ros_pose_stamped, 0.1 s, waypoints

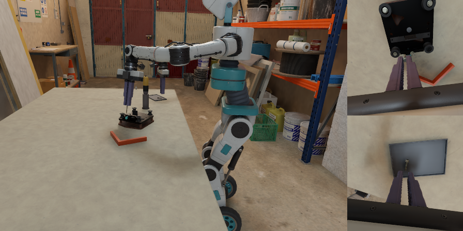R 473 -222 51, 0 0 -100, 47 -88 0, 13. L 544 344 121, 6 20 -98, -96 27 0, 8. Base. Camera 131 1553 491, 13 -94 -32, -99 -15 4
right_pose: {position: {x: 0.4732, y: -0.2219, z: 0.0515}, orientation: {x: -0.971, y: -0.240, z: 0.000, w: 0.001}}
right_gripper: {position: 0.0128}
left_pose: {position: {x: 0.5437, y: 0.3443, z: 0.1206}, orientation: {x: -0.600, y: 0.793, z: 0.064, w: 0.085}}
left_gripper: {position: 0.0079}
base: {forward: 0.0000, left: 0.0000, turn_left: 0.000}

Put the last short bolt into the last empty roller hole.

right_pose: {position: {x: 0.4821, y: -0.2184, z: 0.0199}, orientation: {x: -0.971, y: -0.240, z: -0.002, w: 0.000}}
left_pose: {position: {x: 0.5425, y: 0.3437, z: 0.1137}, orientation: {x: -0.602, y: 0.792, z: 0.064, w: 0.084}}
left_gripper: {position: 0.0001}
base: {forward: -0.0001, left: 0.0000, turn_left: 0.000}
